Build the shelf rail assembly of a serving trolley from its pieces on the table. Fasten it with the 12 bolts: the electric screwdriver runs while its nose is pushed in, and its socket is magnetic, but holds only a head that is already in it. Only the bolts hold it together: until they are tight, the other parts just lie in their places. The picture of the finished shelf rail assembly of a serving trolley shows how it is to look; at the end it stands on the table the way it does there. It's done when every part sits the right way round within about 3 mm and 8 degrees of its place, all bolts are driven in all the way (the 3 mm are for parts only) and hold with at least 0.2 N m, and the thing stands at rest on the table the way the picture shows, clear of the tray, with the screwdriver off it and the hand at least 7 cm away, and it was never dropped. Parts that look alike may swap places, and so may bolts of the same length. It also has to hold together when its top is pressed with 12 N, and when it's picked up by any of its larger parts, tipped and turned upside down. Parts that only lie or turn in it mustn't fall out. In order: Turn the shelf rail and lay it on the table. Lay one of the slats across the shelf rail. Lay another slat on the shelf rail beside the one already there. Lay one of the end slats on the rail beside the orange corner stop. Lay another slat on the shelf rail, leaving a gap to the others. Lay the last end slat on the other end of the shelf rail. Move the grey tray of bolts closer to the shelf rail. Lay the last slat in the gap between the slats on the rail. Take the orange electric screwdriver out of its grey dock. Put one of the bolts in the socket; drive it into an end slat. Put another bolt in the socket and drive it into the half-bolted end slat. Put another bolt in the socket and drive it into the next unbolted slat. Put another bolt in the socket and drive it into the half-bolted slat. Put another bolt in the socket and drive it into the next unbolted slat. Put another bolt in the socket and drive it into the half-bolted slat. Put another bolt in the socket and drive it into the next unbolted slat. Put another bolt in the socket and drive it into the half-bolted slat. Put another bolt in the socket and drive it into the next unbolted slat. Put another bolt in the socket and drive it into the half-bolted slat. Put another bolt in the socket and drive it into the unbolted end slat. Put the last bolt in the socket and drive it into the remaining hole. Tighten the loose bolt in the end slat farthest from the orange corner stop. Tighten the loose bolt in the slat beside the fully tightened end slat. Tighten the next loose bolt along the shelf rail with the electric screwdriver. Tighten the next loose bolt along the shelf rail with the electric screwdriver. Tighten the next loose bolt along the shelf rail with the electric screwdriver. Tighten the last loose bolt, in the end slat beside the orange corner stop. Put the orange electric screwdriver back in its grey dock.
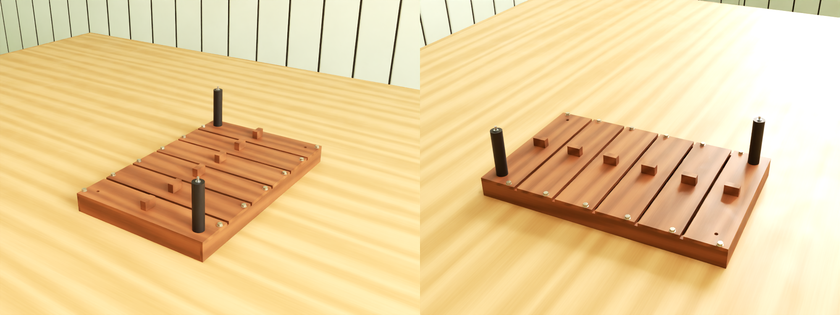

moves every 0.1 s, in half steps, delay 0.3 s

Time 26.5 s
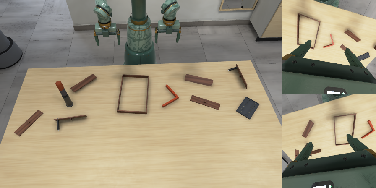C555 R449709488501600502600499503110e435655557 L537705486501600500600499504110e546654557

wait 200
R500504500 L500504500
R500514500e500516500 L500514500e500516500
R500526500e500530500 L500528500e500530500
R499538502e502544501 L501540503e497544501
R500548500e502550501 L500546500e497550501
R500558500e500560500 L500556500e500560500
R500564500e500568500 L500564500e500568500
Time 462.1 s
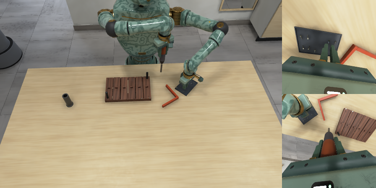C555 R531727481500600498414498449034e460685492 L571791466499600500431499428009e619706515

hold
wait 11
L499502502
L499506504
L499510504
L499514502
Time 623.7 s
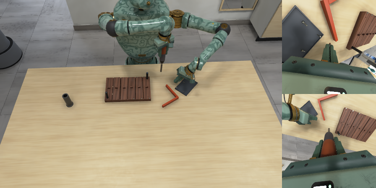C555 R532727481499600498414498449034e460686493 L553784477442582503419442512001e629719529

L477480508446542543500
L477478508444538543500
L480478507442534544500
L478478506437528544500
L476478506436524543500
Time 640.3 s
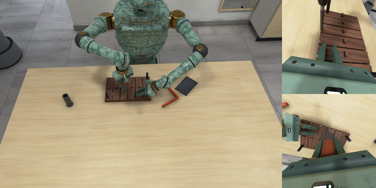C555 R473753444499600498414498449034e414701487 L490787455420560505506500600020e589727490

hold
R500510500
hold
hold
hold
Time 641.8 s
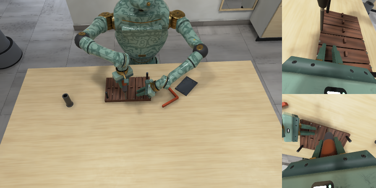C555 R473754444500600498414499449034e414702487 L490787455420560505506500600020e589727490

R500496500
R499494502
R501496503
R501496503
hold
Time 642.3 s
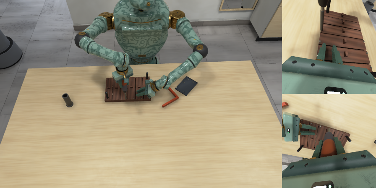C555 R473753444500600498414499449034e414702487 L490787455420560505506499600020e589727490

hold
hold
hold
hold
hold
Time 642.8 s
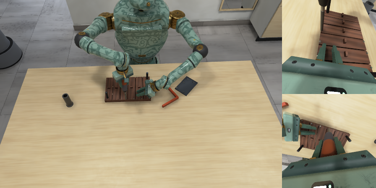C555 R473753444499600498414498449034e414702487 L490787455420560505506499600020e589727490

hold
hold
hold
hold
hold
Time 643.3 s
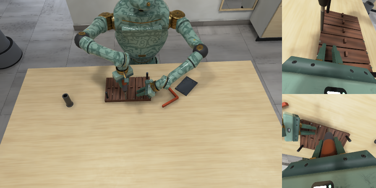C555 R473753444499600498414498449034e414702487 L490787455420560505506499600020e589727490

hold
hold
hold
hold
hold
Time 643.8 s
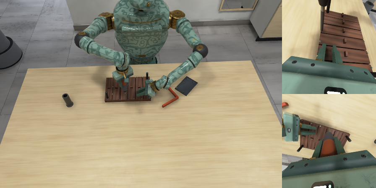C555 R473753444499600498414498449034e414702487 L490787455420560505506499600020e589727490

hold
hold
hold
hold
hold
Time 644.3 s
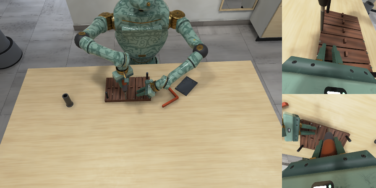C555 R473753444499600498414498449034e414702487 L490787455420560505506499600020e589727490

hold
hold
hold
hold
hold
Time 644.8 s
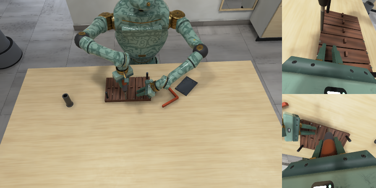C555 R473753444499600498414498449034e414702487 L490787455420560505506499600020e589727490

hold
hold
L501500503
L499504504
L499506502
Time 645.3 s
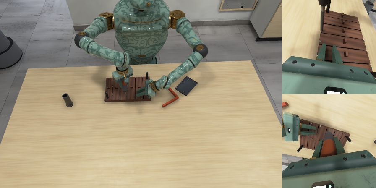C555 R473753444499600498414498449034e414702487 L490787455420560505506499600020e589727490

L499506502
L499504502
L497504501
R500494500 L499504502
R500492500
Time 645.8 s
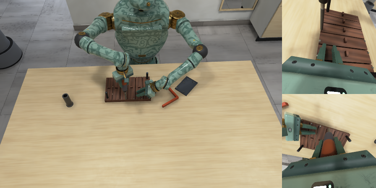C555 R473753444499600498414498449034e414702487 L490788455420560506506499600020e589728490

R500488500
R501482498 L499504502
R501480498
R504476501
R509472506 L501504503
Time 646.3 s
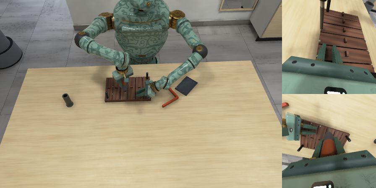C555 R473752443499600498414499449034e414701487 L490789455420559505506500600020e589729490

R518470514 L503500503
R530474523 L505494504
R542476530 L510480502501500498500
R549476534 L520464499501500498497
R550478537 L536462506509494495500e524456510
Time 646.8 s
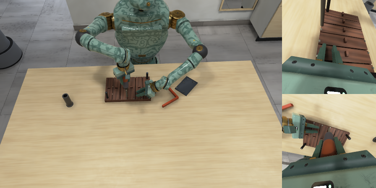C555 R476746445500600498414499449034e416698488 L490789456420559506506499600020e589729490

R545482537 L551470514519484490497
R544484535 L565484521531472482500
R548482532 L574496529542460476497
R554478532e538496496 L579504533548452472500
R555478535 L578510531549450470497
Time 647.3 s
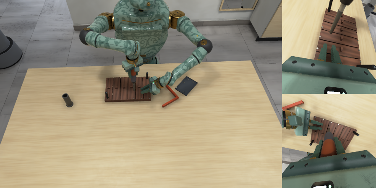C555 R488741453499600498414498449034e422695487 L499781457423563505498490599015e594720492

R551480535 L580512532547444469500e510436523
R547480534 L581512534546438466503e519448529
R549480534 L585512540544436466500e524462531
R549480534 L586514543539432466500e528470533
R547480534 L587514541535430466500e532480534
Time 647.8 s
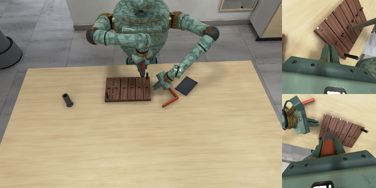C555 R502737462499600498414499449034e432693486 L519782464440580503449459575010e600702499

R545480533 L587514541532428468500e534492533
R546482531e541496505 L589516537528426466500e538504534
R548478532 L587514535524426466500e542514536
R550480532 L585512536519426469500e547528540
R552476531 L583506535514428469500e548536543
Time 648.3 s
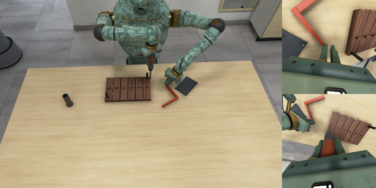C555 R515732470499600498414499449034e443689488 L541786473464593501407464513011e609696508

R548482530e545488516 L579508535509432471500e546544542
R541484527 L571508532507436472500e540544541
R530486523 L555504528502448477500e527534530
R519494518 L539508522502464484500e518530520
R509496504 L521506506501482492500
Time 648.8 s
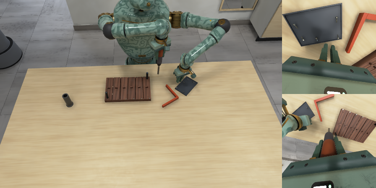C555 R528727477499600498414499449034e456687491 L562789480490599499414491449011e622704519

R503490503
hold
L500500500501500498500
L500500500
hold
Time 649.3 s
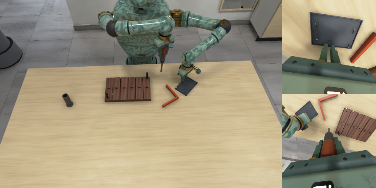C555 R532726481500600498414499449034e460686493 L570791483499600499427499432011e626709524

hold
hold
hold
hold
hold
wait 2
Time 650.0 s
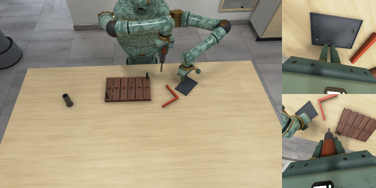C555 R532726480500600498414499449034e460686493 L570791483500600499427499431011e626709524

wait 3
L502500501
L503502499500498500500
L506504496e503512503
L507508492500496500500
L510514491500494500500
L509516493500494500500
L507514494
L503510499498498499500
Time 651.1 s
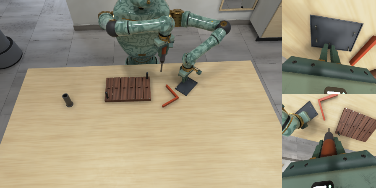C555 R532726480500600498414499449034e460685493 L571792481500600500429500430011e626711524

L499508502
L499504502500498500500
L500502500
L500502500
hold
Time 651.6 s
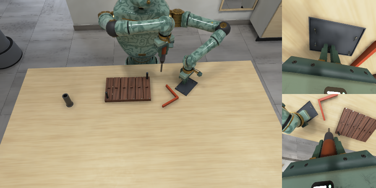C555 R532726480500600498414499449034e460685493 L572796481500600499431500428011e626713524

L500500500
L500500500500500500489
hold
hold
hold
hold
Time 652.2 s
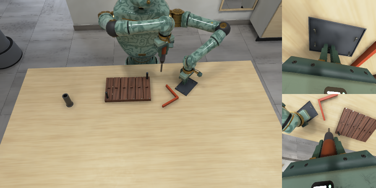C555 R532726480500600498414499449034e460685493 L572796480500600500431499428008e626713524

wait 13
L500496500
L502492501
L504488500
L507490498
L509496493
L507502492
